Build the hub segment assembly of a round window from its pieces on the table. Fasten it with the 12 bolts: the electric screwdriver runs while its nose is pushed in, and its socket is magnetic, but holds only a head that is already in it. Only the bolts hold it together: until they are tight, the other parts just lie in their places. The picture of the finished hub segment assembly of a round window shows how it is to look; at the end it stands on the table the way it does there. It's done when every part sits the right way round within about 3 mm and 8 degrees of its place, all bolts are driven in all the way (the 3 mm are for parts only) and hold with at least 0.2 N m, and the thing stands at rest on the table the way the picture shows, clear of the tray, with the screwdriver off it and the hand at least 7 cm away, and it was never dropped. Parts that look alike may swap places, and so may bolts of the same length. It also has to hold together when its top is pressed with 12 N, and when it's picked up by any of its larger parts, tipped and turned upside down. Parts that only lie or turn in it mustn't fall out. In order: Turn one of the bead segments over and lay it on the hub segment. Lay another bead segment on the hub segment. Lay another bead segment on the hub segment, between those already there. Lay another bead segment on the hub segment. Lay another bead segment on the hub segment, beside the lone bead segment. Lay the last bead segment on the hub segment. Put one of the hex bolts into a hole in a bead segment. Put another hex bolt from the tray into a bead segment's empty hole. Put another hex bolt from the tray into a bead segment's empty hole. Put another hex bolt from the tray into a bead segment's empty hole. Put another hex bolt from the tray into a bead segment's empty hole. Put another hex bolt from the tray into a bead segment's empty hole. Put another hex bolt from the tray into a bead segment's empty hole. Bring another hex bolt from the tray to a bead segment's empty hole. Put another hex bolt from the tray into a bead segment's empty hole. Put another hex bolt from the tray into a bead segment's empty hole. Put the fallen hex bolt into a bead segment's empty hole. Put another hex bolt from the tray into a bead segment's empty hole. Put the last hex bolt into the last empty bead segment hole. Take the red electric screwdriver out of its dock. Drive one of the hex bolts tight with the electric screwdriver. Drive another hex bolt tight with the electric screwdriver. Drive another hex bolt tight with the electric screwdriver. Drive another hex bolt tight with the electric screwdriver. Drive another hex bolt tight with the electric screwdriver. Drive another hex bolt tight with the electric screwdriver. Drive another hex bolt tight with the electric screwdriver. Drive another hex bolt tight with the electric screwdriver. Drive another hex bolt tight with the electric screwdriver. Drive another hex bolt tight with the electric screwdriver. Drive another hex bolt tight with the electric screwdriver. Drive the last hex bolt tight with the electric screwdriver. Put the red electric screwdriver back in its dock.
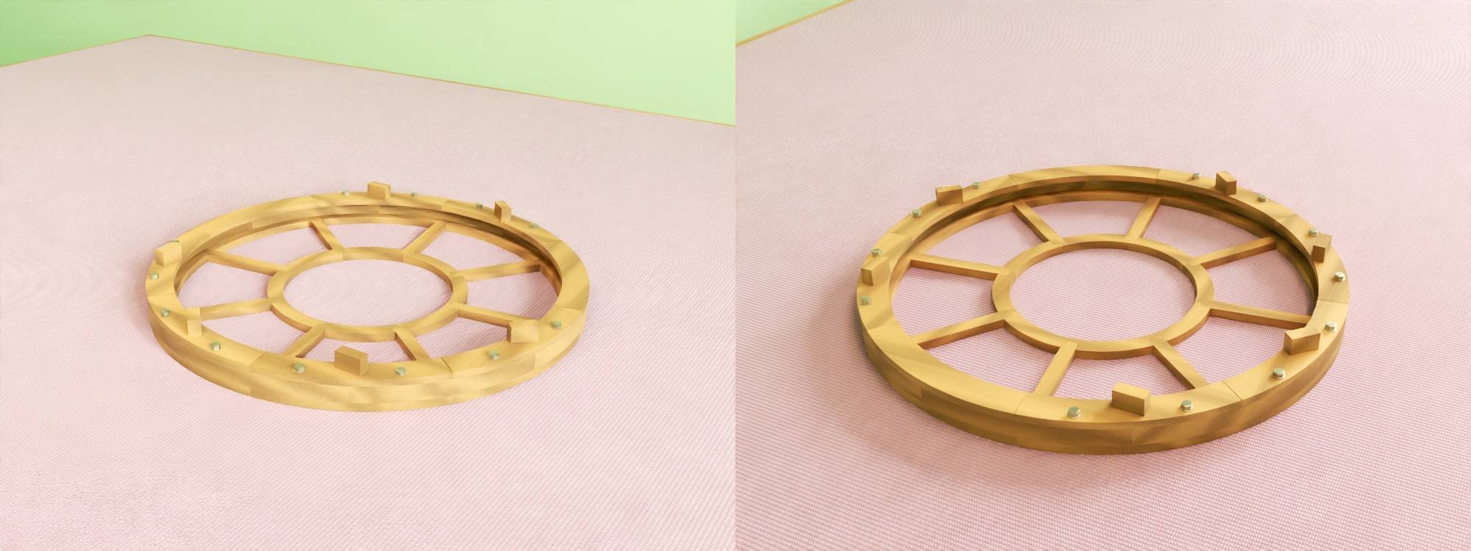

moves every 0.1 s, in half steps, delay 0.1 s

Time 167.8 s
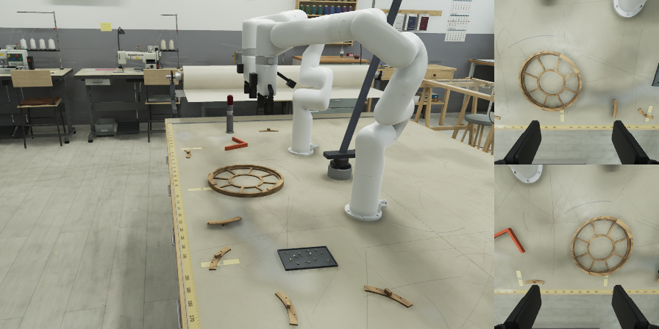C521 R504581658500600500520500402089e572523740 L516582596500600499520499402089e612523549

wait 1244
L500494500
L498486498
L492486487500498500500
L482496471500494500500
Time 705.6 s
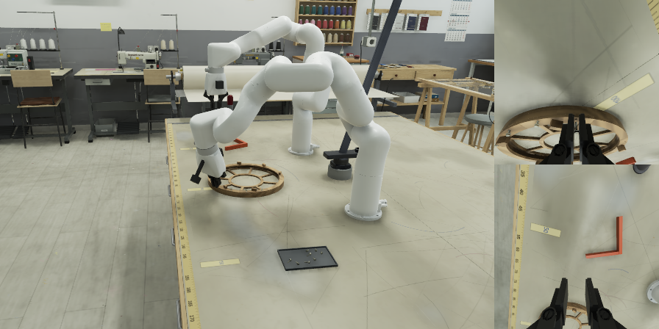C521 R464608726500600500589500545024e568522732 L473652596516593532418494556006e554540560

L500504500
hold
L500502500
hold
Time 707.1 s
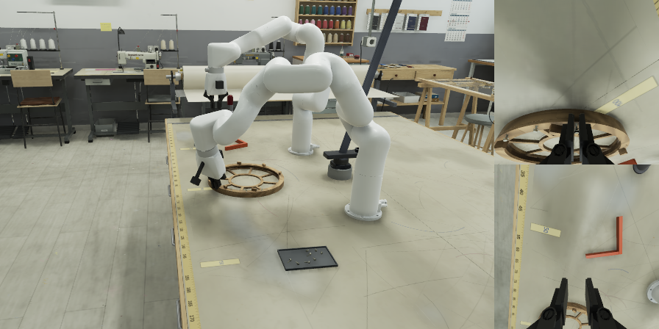C521 R464608726500600500589500545024e568522732 L473654596516593532418494556006e553541560

hold
L500502500
hold
hold
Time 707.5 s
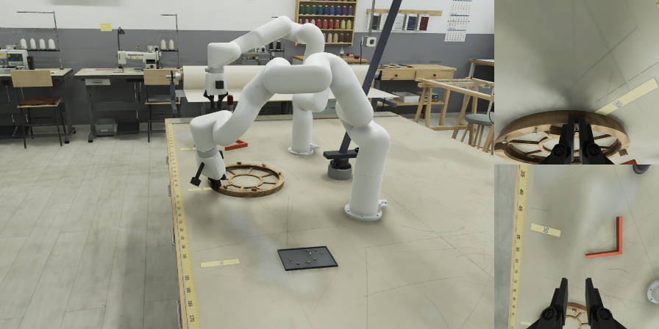C521 R464608726500600500589500545024e568522732 L473654596516593532418494556006e553541560

hold
hold
hold
hold
hold
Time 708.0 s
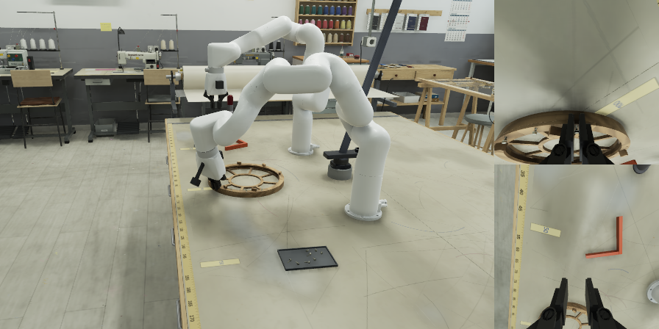C521 R464608726500600500589500545024e568522732 L473654596516593532418494556006e553541560

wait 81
L500500500500500500515
L500500500500500500506
hold
hold
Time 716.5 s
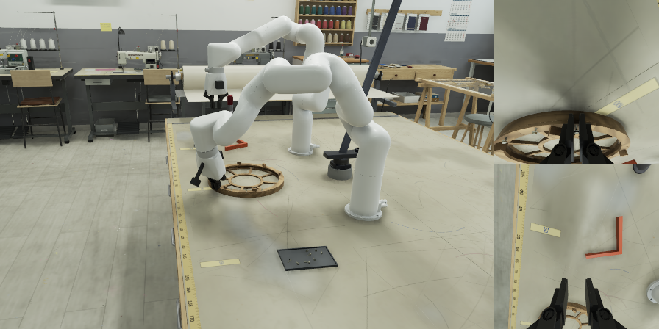C521 R464608726500600500589500545024e568522732 L473654596516593532418494556007e553541560

L500498500
L500494500
L502486502
L505472505
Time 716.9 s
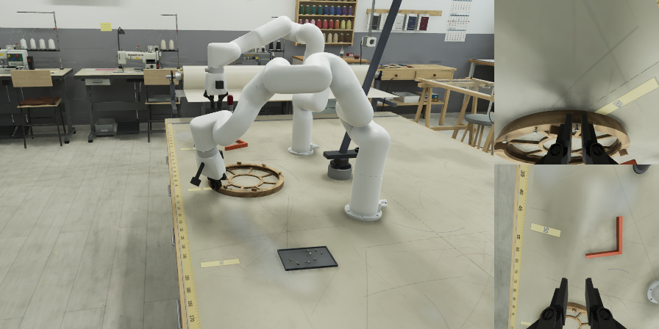C521 R464608726500600500589500545024e568522732 L473654596516593532418494556012e553541560

L511458510
L524446515498500498500
L541442524
L556440534498502498500
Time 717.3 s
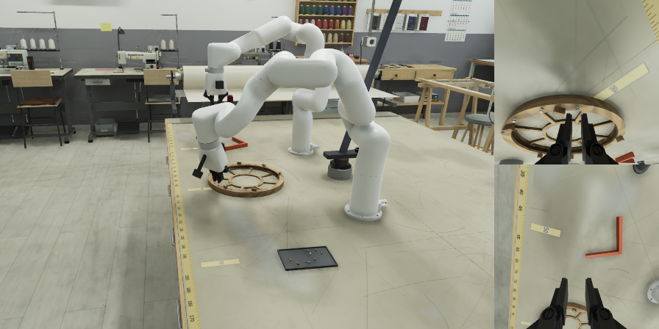C521 R464608726500600500589500545024e568522732 L477644598516593532417495556012e561535561

L564448537
L570458538499500496500
L572466538499500496500
L576484536499500496500
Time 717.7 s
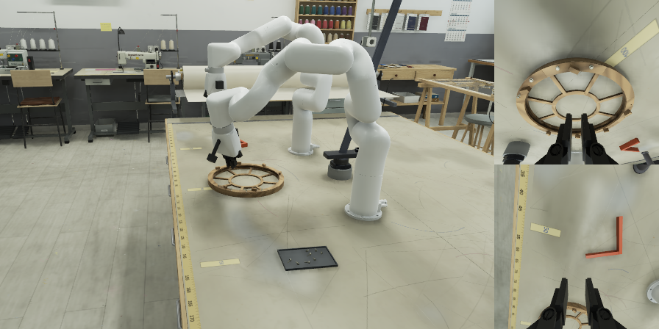C521 R464608726500600499589500545024e568522732 L489634605517594531418496557012e571529563

L574496532498500498500
L557514524499500496500
L538528517
L521530507
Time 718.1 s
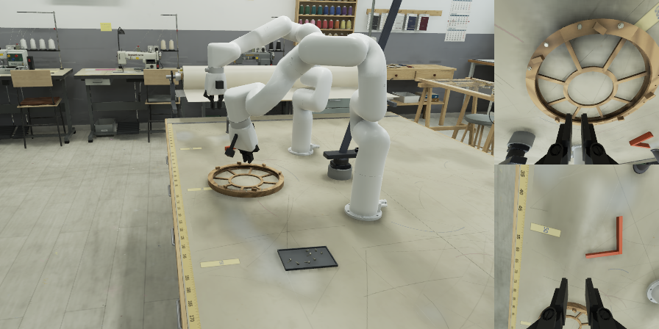C521 R464608726500600499589500545024e568522732 L504633612519594530418499557012e581525565

L508520501
L500512500
hold
L498502500
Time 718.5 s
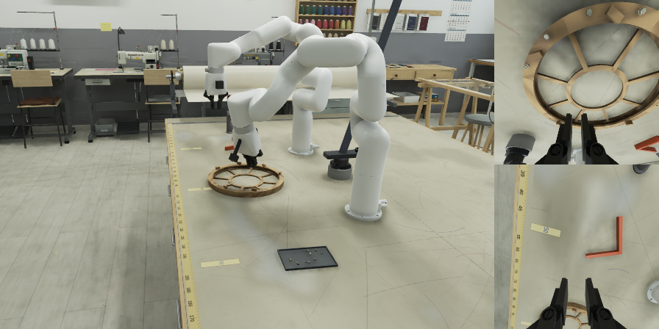C521 R464608726500600500589500545024e568522732 L507638613520593530418500557012e580525565

hold
hold
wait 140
L500498500
L498490498
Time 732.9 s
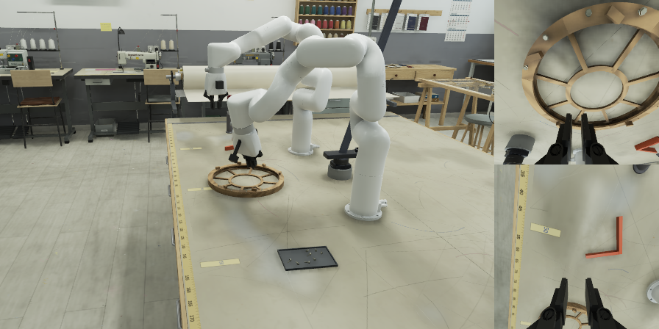C521 R464608726500600500589500545024e568522732 L507638613520593530418500557012e580525565

L497482494500502500500
L489478478500508500500
L485478464500516500500
L477480446500530500500
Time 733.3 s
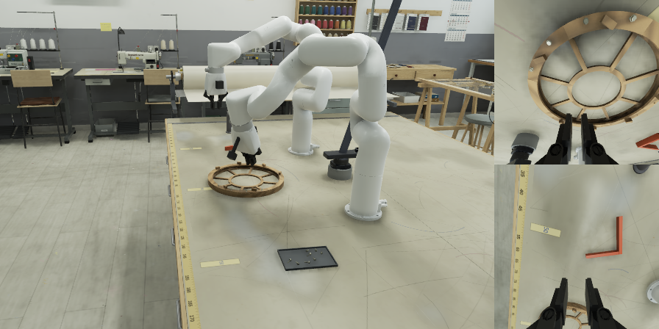C521 R464608726500600500589500545024e568522732 L505634610521593529420499560012e581525565

L478484439500544500500
L477492428500552498500
L478492424500556500500
L480496421498554500500
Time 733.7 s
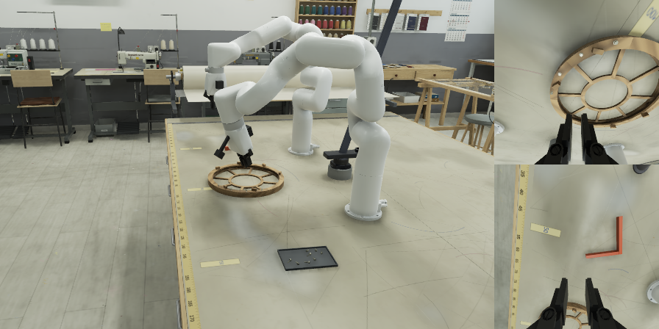C521 R464608726500600500589500545024e568522732 L500631594530593519448499585012e575527562

L482496423498552500500
L487500419498552502500
L489502418497552506500
L490500422498552512500
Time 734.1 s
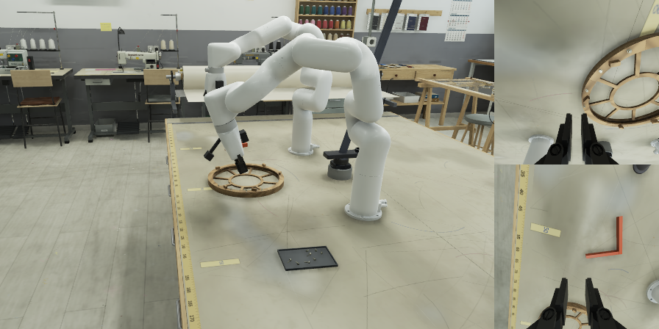C521 R464608726500600500589500545024e568522732 L497631579533594508479499598012e573528560

L491500418498552516500
L493500418500550516500
L500504425502548516500
L502506422503546521500
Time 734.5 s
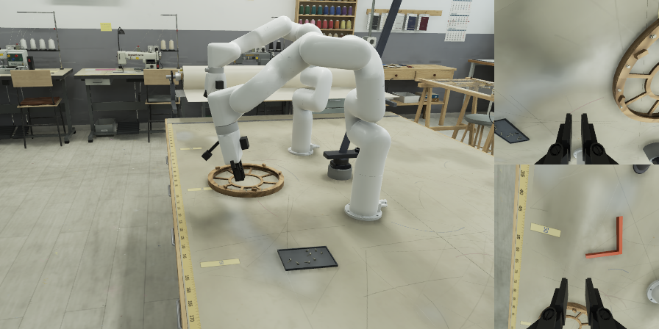C521 R464608726500600500589500545024e568522732 L495631562524597497517499598012e577526559

L507508416505548521500
L511508419507546521500
L513506421511546522500
L517508422513544520500
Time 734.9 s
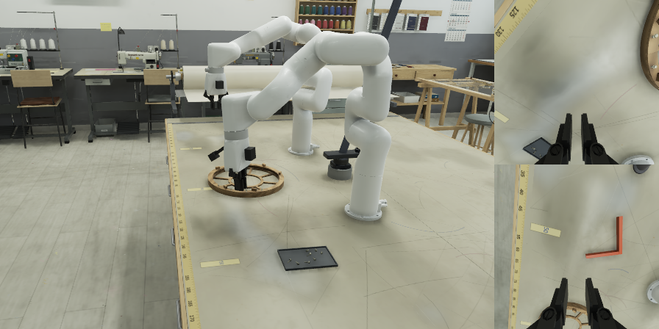C521 R464608726500600500589500545024e568522732 L497633545508600496550499586012e586523558

L518510424515544520500
L520512426518544519500
L523512422520542519500
L526510429520538517500
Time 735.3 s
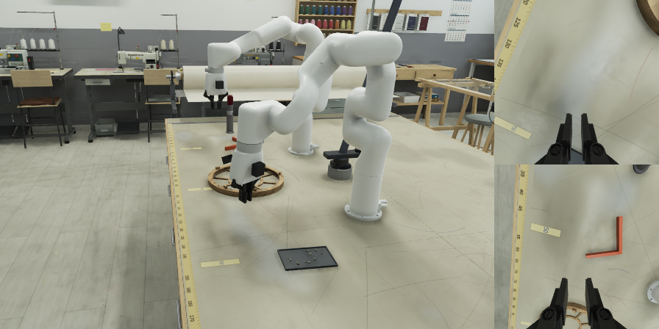C521 R464608726500600500589500545024e568522732 L501635528494600508575499566012e591522557

L534512424522538517500
L536512428526538516500
L542516431528536514500
L541516433529532512500
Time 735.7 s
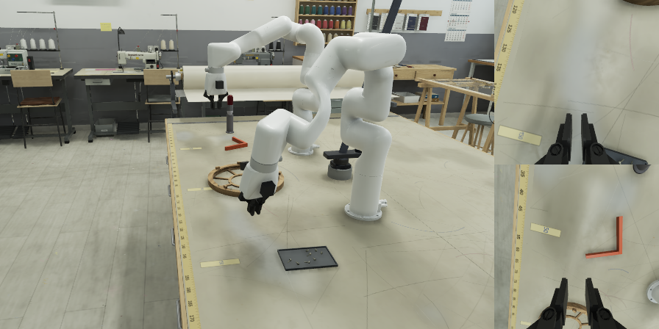C521 R464608726500600500589500545024e568522732 L508637513488595528591499542012e589523552

L543516435529528510500
L547516434533518510500e473528428
L556518431535506511500
L559520435535502509500
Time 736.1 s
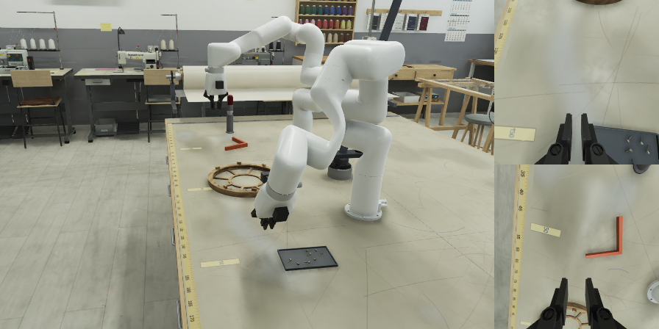C521 R464608726500600500589500545024e568522732 L518641498486585551596500526012e582528539

L561524438537502509500
L563528440537500509500
L557530449535498509500
L543528465529500508500
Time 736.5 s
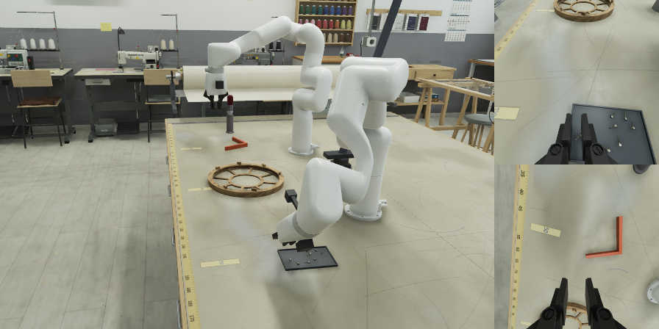C521 R464608726500600500589500545024e568522732 L531646486481568571597500526012e579538521

L534528472524500505500
L518522486
L511518493
L504510497
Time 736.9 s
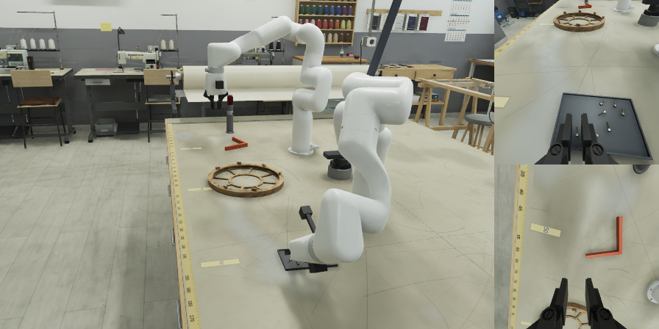C521 R464608726500600500589500545024e568522732 L537651481479558579597500526012e579548509

hold
L500502500
L498500500500500500500
hold
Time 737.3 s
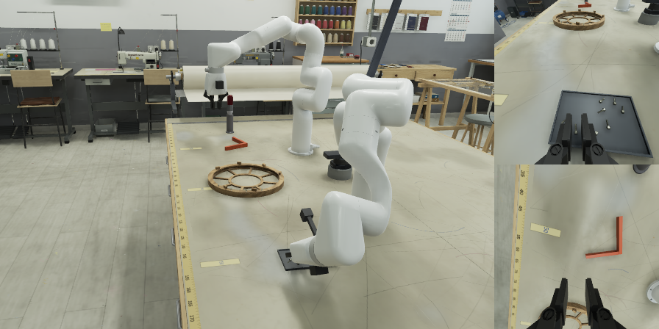C521 R464608726500600500589500545024e568522732 L537652480479558579597500526012e579549508

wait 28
L500502500500498500500
L500506502500496500500
L500508502500496500500
L500510500500496500500
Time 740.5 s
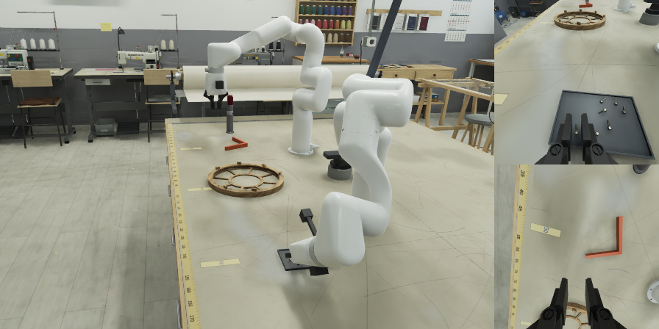C521 R464608726500600500589500545024e568522732 L537653481478557579596500527012e579549508

L500510498500496500500
L502510500
L500508500
L500508500
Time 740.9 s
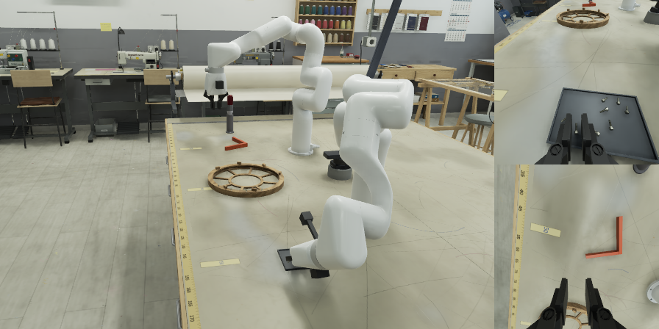C521 R464608726500600500589500545024e568522732 L537655481476557578596500529012e579550508

L500508500
L500506500
L500506500
L500504500
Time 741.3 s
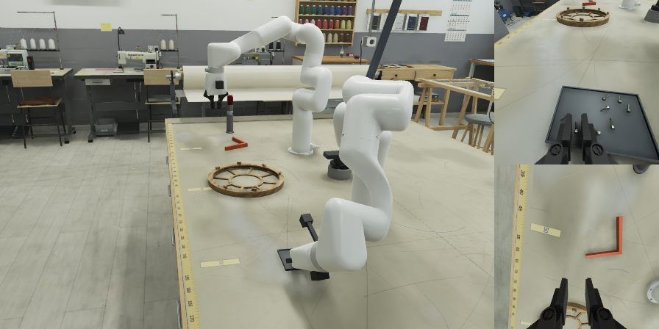C521 R464608726500600500589500545024e568522732 L537656481476557578596500529012e579550507

L500504500
L500504500
L500500500
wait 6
L500502500
L500502500500500500494
L500502500500500500494
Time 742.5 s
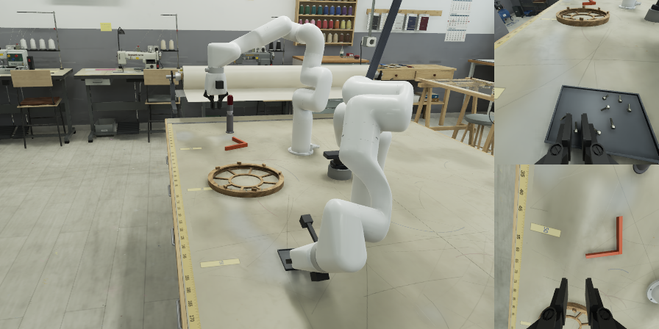C521 R464608726500600500589500545024e568522732 L537657481476557578596500529012e579551507

L500502500500500500494
hold
hold
hold
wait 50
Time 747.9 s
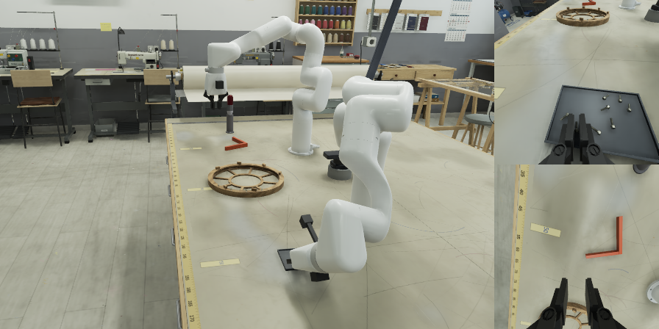C521 R464608726500600500589500545024e568522732 L537657481476557578596500529006e579551507

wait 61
L498494502
L493486505
L482476514498504500500
L472472525494510499500
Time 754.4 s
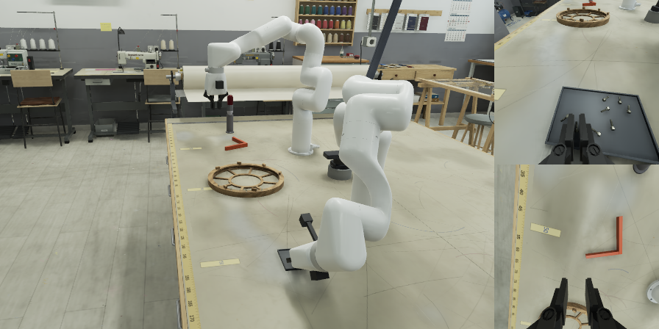C521 R464608726500600500589500545024e568522732 L537655481476557578596500529006e579550508

L461472537488522496500
L453476546482530496500
L444480557480536497500
L446482557478536497500
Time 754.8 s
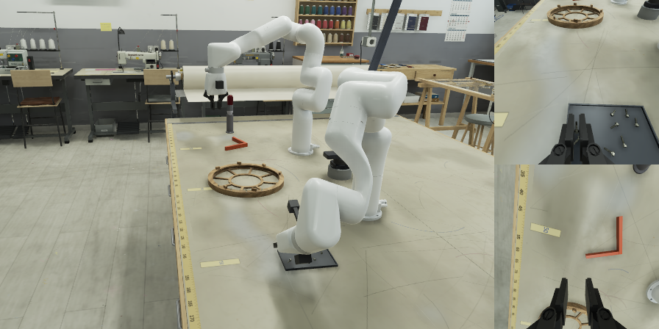C521 R464608726500600500589500545024e568522732 L529650488488564576599500516006e576544515

L445484561478534499500
L443486563480534499500
L443488565480534501500
L447490565479532503500
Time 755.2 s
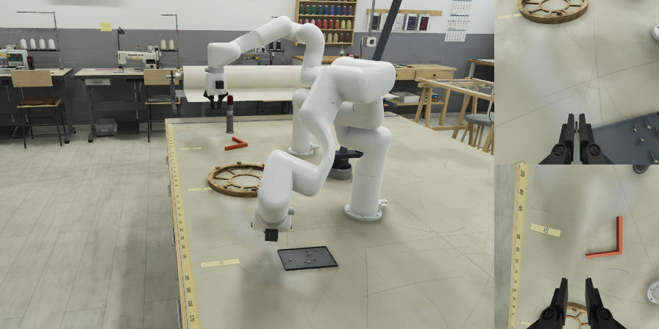C521 R464608726500600500589500545024e568522732 L517647501507575566599499490006e572539525

L447488567481532504500
L446490571481532504500
L448492572481534506500
L452494572481534508500
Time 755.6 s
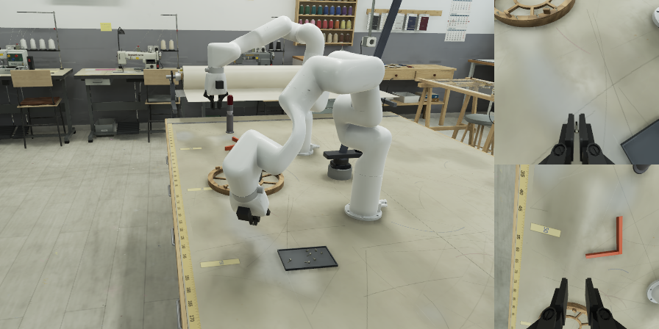C521 R464608726500600500589500545024e568522732 L506644516519583552594499467006e569536534

L456496573483532508500
L455494577483530510500
L457496577484530512500
L457496583484532512500
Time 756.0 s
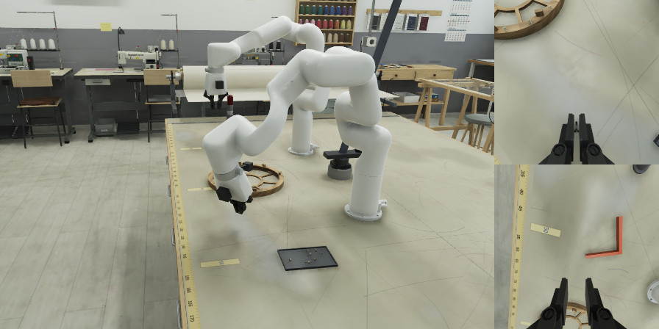C521 R464608726500600500589500545024e568522732 L496643531525590535584498446006e567533542

L459498581484532512500
L461496580486530512500
L463496580488530513500
L465496582488530515500
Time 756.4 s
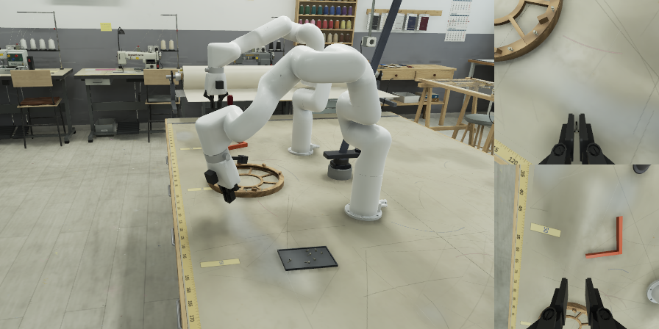C521 R464608726500600500589500545024e568522732 L487643549523595519569498428006e566532549

L468498585488530517500
L473500583488530515500
L472500585490532517500
L474500585492530517500
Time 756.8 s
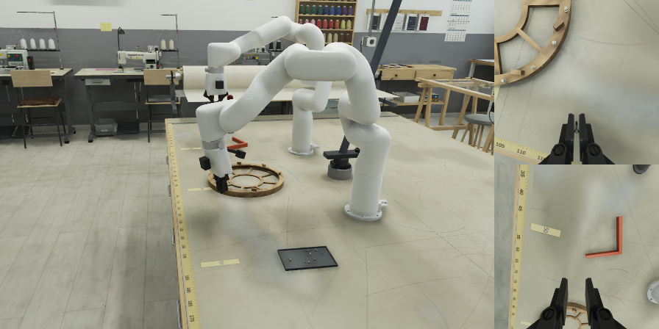C521 R464608726500600500589500545024e568522732 L480642566516599507551498414006e565532554

L476500586492530517500
L478502592494532517500
L480504590496532518500
L482504590495532520500
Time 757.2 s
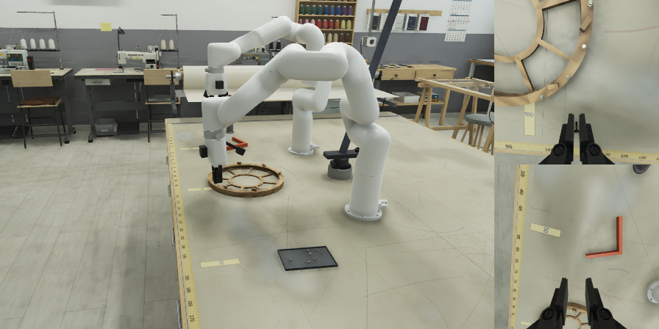C521 R464608726500600500589500545024e568522732 L475642585504600499530498405006e564533560

L485504593495532520500
L486504587497530520500
L489506581499530520500
L492506590499532520500e496506530
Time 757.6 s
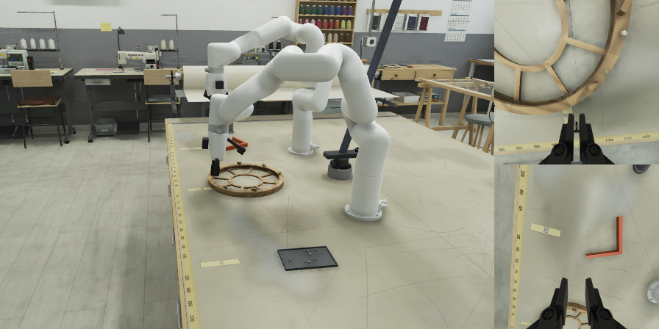C521 R464608726500600500589500545024e568522732 L471643604490599497508498400006e562534565

L494508592499534520500
L494508588501534520500
L497512582503532521500
L501516581506532519500
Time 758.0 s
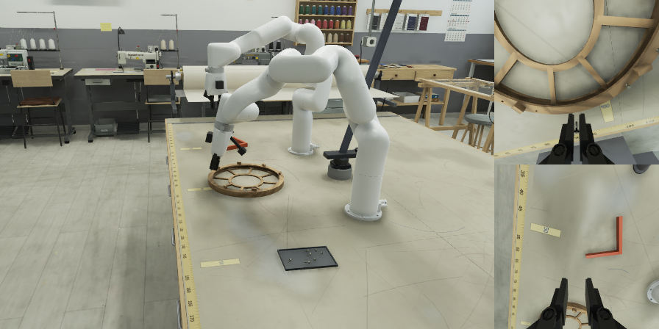C521 R464608726500600500589500545024e568522732 L470645623475597501484497401006e560536570

L502518563506528517500
L500520542504522513500
L502518527503512506500
L500514514502504502500
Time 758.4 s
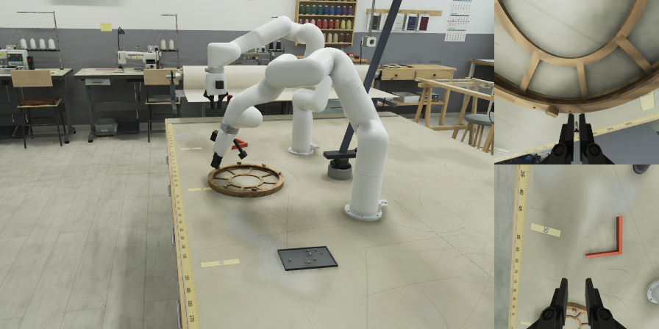C521 R464608726500600500589500545024e568522732 L470648637465593510464497407006e557539574

L497506506
L500506500
hold
hold
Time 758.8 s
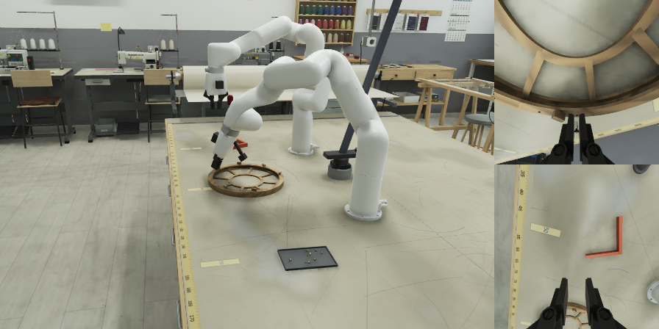C521 R464608726500600500589500545024e568522732 L470651639465593511463497407006e556540575

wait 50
L500502500
L500506500
L502508500
hold
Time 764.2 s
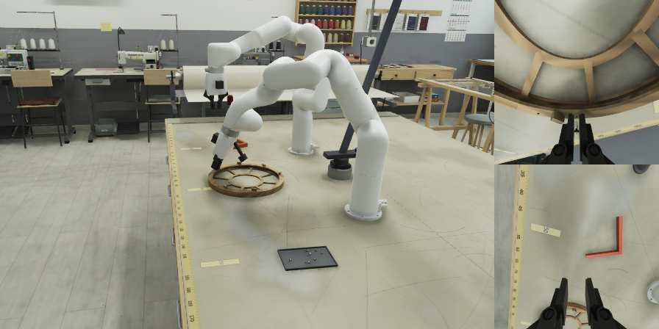C521 R464608726500600500589500545024e568522732 L470651639465593512463497407006e556540575

L500502500
L500504500
L500504500
L500502502
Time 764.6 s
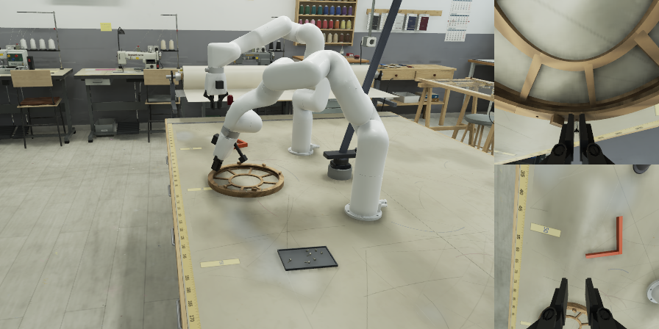C521 R464608726500600500589500545024e568522732 L470652638465593511463497407006e556540576

L500502500
hold
hold
hold
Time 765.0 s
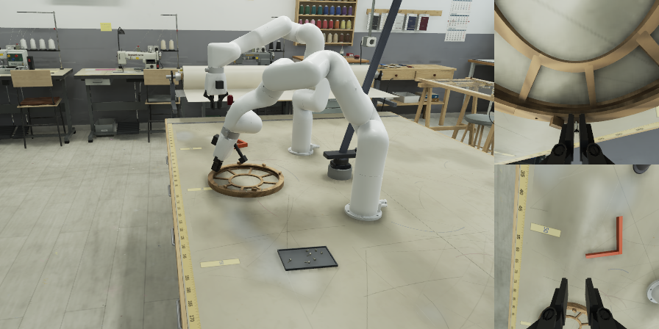C521 R464608726500600500589500545024e568522732 L470653638465593512463497407006e555541576

L500502500
hold
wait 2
L500502500
hold
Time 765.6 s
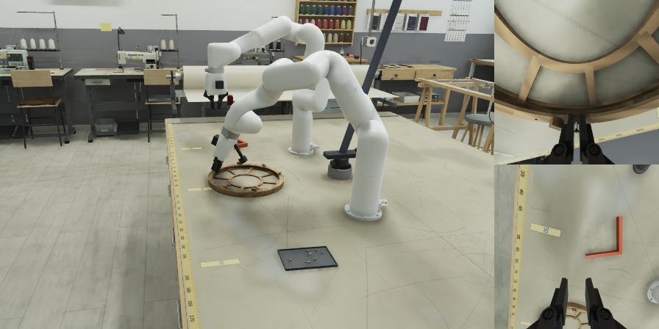C521 R464608726500600500589500545024e568522732 L470653638465593512463497407006e555541576

hold
L500500500
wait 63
L500500500500500500504
hold
L500496498
L501490496
L500482484500498500500
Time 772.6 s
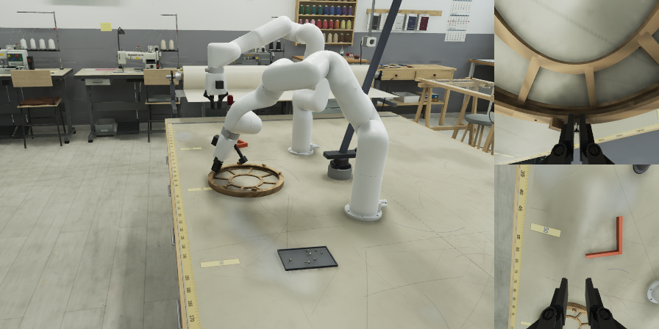C521 R464608726500600500589500545024e568522732 L470653638465593512463497407006e555541576

L500476468498492498500
L497476447499482494500
L501478436498470488500
L502482424496462483500
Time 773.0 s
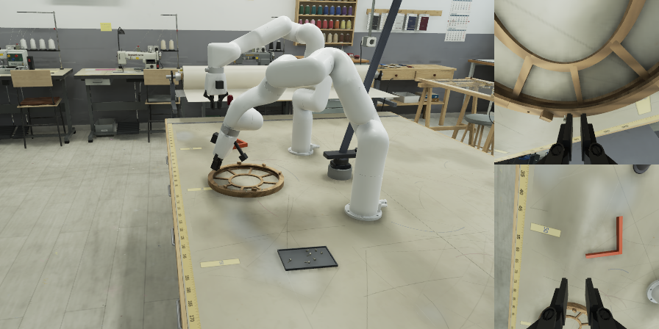C521 R464608726500600500589500545024e568522732 L470649632466594509469497405010e558537573

L502482422498460484500
L506486412498458482500
L510490409500456482500
L514490413500458482500
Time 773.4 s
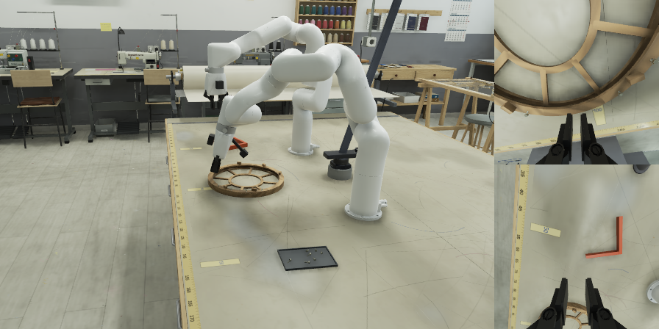C521 R464608726500600500589500545024e568522732 L471645614477597499498498400010e562534568

L516494409502456482500
L516490413504458482500
L518492412504458482500
L520492412506458483500
